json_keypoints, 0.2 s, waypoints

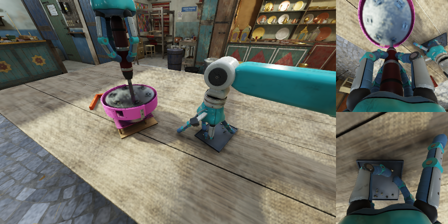R 455 -86 14, 0 0 -100, 100 9 0, 9, tips 0 -11 111, 93 0 111, 0 12 111, -94 0 111. L 453 156 261, -3 -1 -100, 89 -45 -2, 23, tips 0 18 122, 20 0 122, 0 -18 122, -16 0 123. Base. Head 7 37. Camera 163 11 316, 80 10 -60, 13 -99 0
{"right": {"points": [454.6, -85.8, 134.3, 440.4, -87.3, 14.2, 469.7, -84.6, 14.3], "thumb": [0.0, -11.2, 110.9], "index": [93.0, 0.0, 111.4], "middle": [0.0, 11.7, 111.1], "ring": [-93.9, 0.0, 110.6]}, "left": {"points": [456.5, 157.7, 381.2, 471.8, 146.3, 260.8, 433.4, 165.5, 261.8], "thumb": [0.0, 18.4, 122.2], "index": [20.0, 0.0, 122.4], "middle": [0.0, -18.0, 122.1], "ring": [-16.4, 0.0, 122.5]}, "base": [0.0, 0.0, 0.000], "head": [0.126, 0.640]}

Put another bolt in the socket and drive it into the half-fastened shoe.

{"right": {"points": [454.6, -86.1, 123.3, 440.6, -87.2, 3.3, 469.3, -85.2, 3.3], "thumb": [0.0, -10.8, 111.0], "index": [96.5, 0.0, 107.9], "middle": [0.0, 11.1, 111.1], "ring": [-96.9, 0.0, 107.7]}, "left": {"points": [456.5, 158.5, 376.3, 464.8, 150.6, 256.1, 440.0, 163.0, 256.8], "thumb": [2.0, -3.7, 108.3], "index": [-15.9, -3.0, 96.5], "middle": [9.0, 15.1, 99.1], "ring": [11.6, -4.0, 104.5]}, "base": [-0.9, 0.0, 0.000], "head": [0.124, 0.640]}
